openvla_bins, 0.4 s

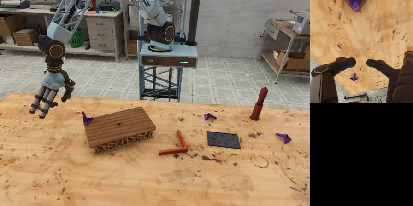R -464 0 1005, -14 82 55, -44 44 -78, 27, tips 0 -27 158, 30 121 161, 0 24 160, -30 121 161. Camera 702, 2 -83 -56

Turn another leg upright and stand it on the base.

66 117 163 128 134 146 47 128 128 128 128 129 127 128 128 128 128 129 127
